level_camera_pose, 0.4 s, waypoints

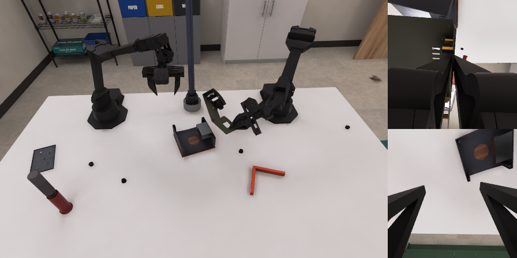R -123 510 701, -3 100 -6, 100 4 5, 66. L 142 654 647, -85 52 -9, 24 23 -94, 1. Camera 810, -2 71 70, 100 2 0
R469628425497600494600504505066 L535664412415552491524523406001

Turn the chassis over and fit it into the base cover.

R471627426503600495600497505045 L515663412409540497507508401000
